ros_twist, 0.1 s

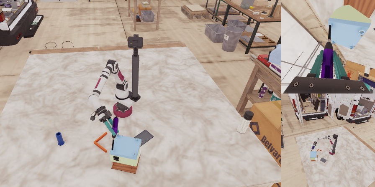R 429 296 321, 13 80 -58, -91 -14 -39, 30. Camera 1042 869 1292, -65 -43 -63, -57 82 3

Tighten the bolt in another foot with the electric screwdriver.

twist: {linear: {x: -0.001, y: 0.007, z: 0.024}, angular: {x: 0.04, y: -0.08, z: -0.02}}
gripper: {position: 0.000}
